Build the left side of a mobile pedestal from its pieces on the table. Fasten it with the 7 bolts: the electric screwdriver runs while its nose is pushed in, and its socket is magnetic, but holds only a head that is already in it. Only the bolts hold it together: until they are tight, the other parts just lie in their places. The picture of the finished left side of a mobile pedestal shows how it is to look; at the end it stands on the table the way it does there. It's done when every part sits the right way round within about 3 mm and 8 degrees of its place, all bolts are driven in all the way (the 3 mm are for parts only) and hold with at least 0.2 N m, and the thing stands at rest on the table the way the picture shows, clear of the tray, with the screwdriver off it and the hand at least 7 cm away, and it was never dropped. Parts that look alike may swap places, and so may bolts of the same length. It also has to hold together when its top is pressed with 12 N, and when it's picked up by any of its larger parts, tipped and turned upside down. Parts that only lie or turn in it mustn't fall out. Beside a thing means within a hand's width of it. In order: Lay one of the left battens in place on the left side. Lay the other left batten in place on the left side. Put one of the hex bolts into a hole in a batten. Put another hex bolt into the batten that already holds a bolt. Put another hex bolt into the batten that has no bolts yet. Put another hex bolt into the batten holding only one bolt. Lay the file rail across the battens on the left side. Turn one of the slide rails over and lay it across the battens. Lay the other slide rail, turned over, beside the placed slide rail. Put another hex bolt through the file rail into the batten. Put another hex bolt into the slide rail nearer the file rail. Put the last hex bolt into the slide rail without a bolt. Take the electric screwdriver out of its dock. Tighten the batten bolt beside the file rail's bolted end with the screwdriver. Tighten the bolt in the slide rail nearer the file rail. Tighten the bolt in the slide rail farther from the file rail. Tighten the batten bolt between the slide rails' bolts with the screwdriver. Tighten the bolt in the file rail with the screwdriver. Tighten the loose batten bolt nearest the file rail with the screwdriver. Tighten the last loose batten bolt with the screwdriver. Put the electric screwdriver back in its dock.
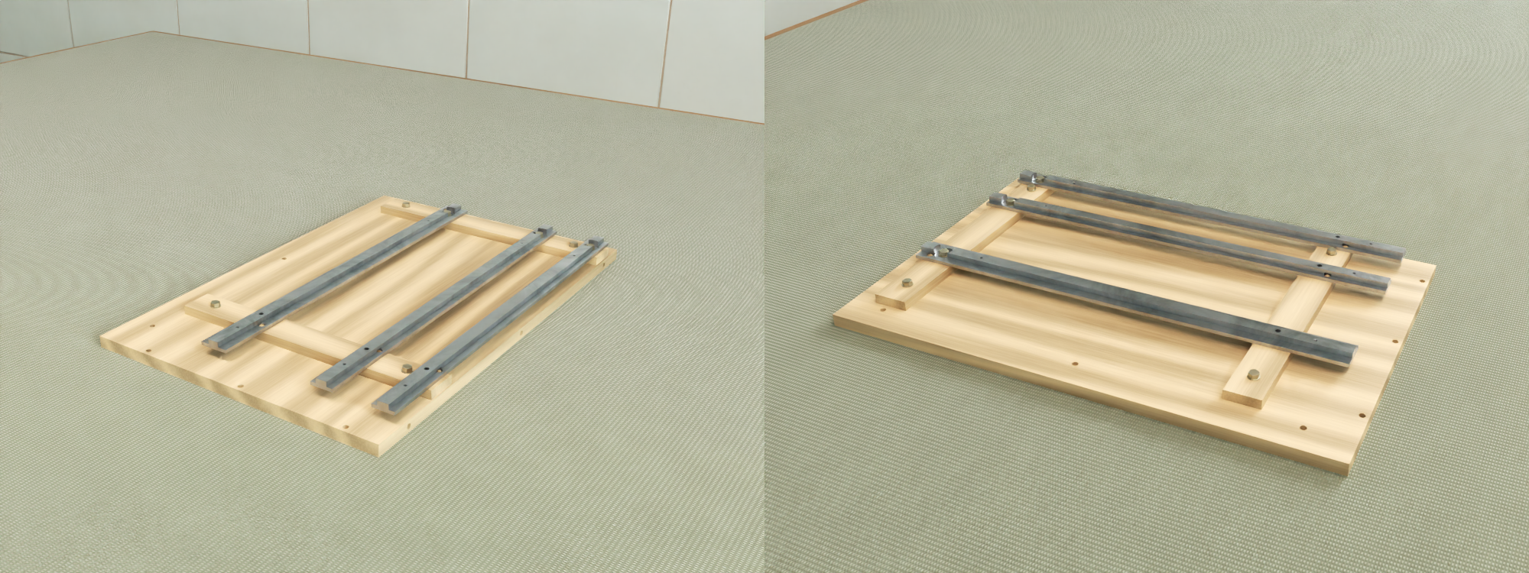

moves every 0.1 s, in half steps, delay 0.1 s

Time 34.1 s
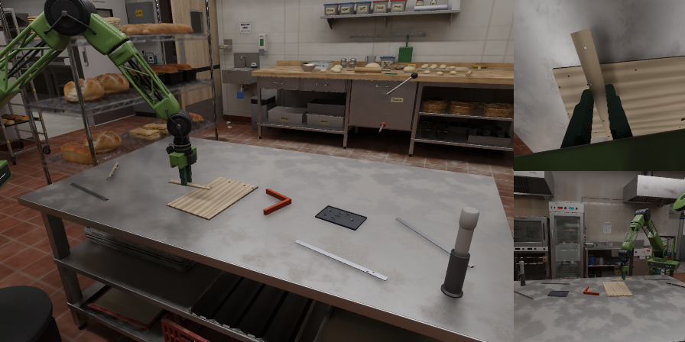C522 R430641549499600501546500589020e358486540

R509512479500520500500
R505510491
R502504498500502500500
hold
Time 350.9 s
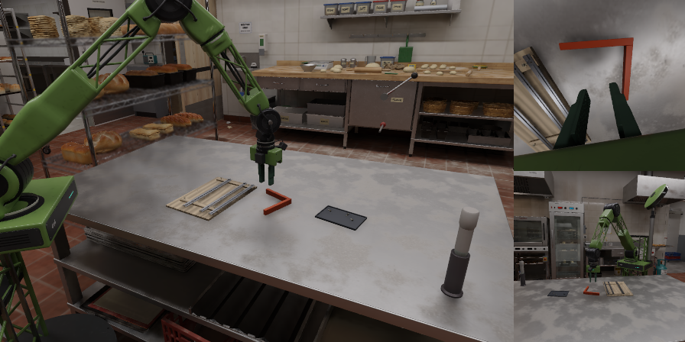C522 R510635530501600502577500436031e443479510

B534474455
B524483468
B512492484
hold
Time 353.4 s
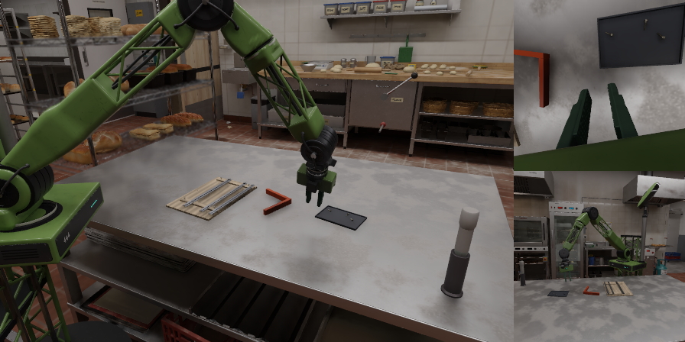C522 R545638502503593538589515457027e472487473

R535504541542460490500
R536506543546456488495
R537506541548456489500
R535506541548456491500
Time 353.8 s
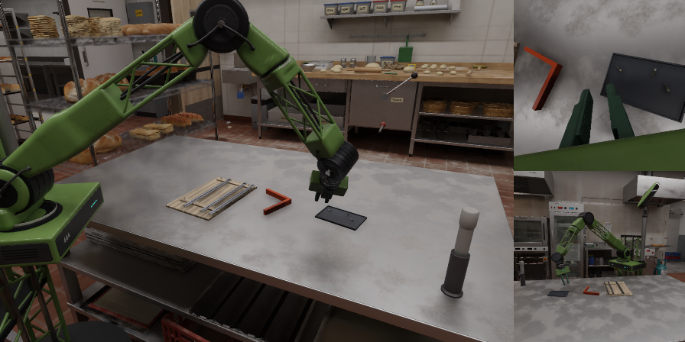C522 R553638511494577563598515491023e482500468

R531510539546458490500
R526514532540462491500
R519516523531472494500
R512518516521482497500
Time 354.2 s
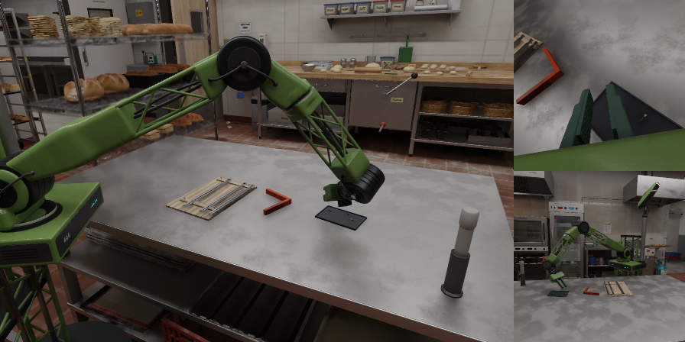C522 R559640519475555580596505526022e493522466

R505518509510492497500
R501516504504498499500
R500508500
hold
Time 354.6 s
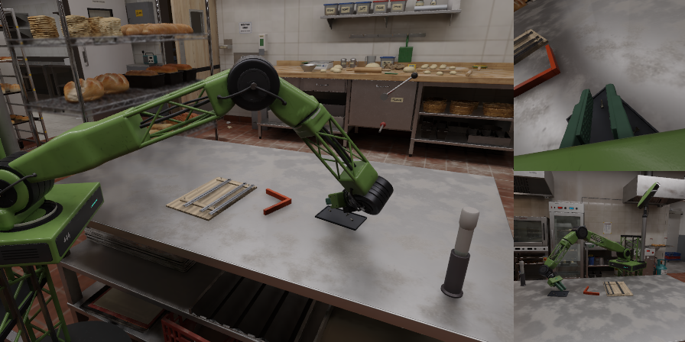C522 R561644521470548582594500534022e497532466

R500500500
hold
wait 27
R500500500500500500497
R498504500500498500500
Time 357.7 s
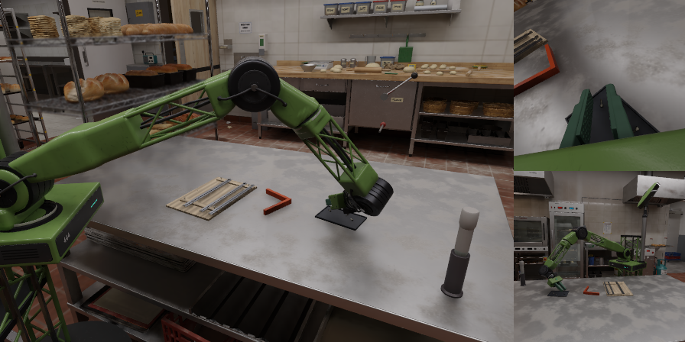C522 R561644521470548583594500534022e498532466

R496510497500496500493
R496516497
R496520497500498500500
R496520497500496500500
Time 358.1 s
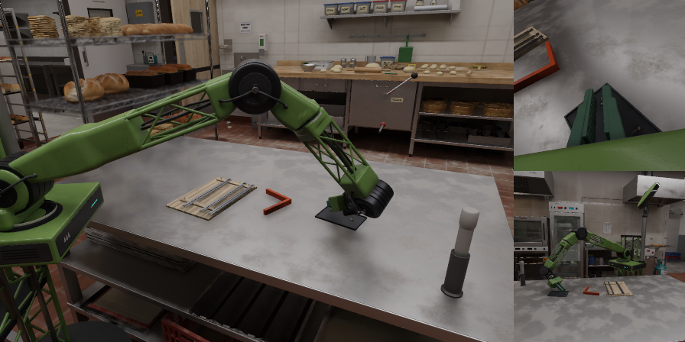C522 R561647521468548582593500536012e498534466

R498520498
R498518500
R500514500
R500510500
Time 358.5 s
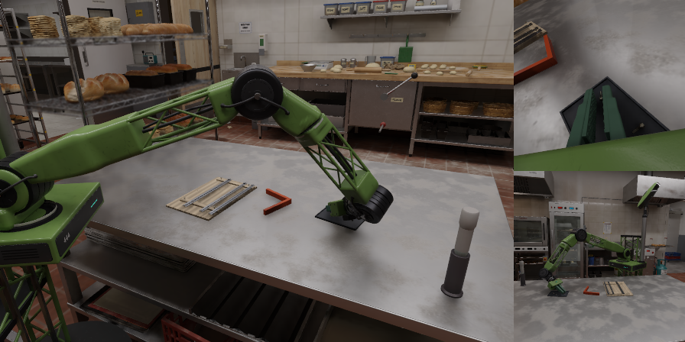C522 R560651521467548581593500537012e499537466

R500506500
R500506500
hold
hold
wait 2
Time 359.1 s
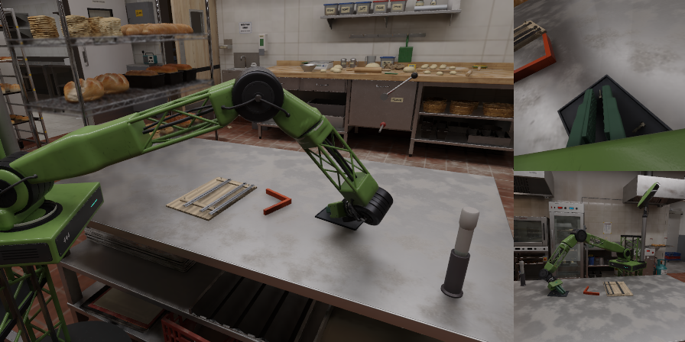C522 R560652521467547582593500537012e500538466

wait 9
R500506500500500500488
hold
hold
hold
hold
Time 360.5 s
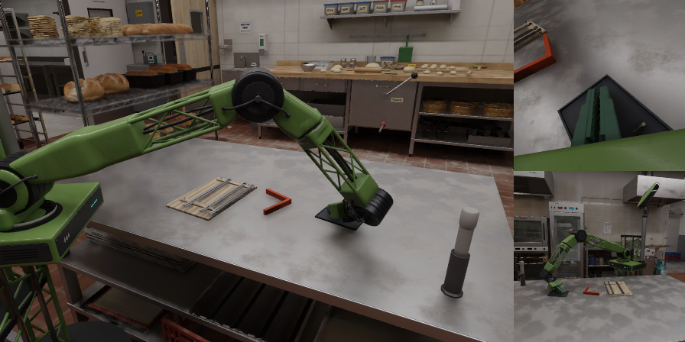C522 R560652521467547582593500538005e500539466

hold
hold
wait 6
R500502500496500497500
R500496500494498497500
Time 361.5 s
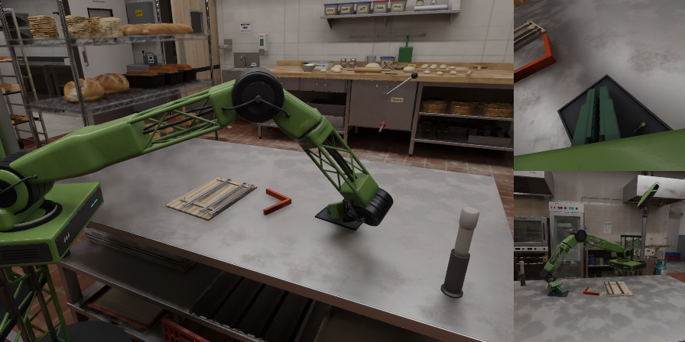C522 R560652521467547582593500538005e500539466

R500482498493496495500
R500466498489494490500
R498458498486492488500
R500458500486492488500
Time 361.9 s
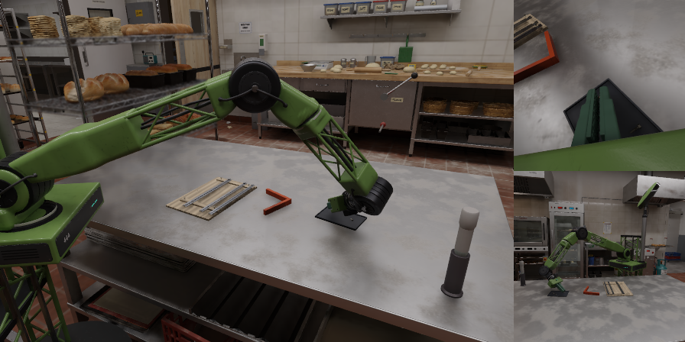C522 R560647520467554577591498541005e498533467

R500468498487494490500
R500478498491496493500
R500490498
R500496498498498500500
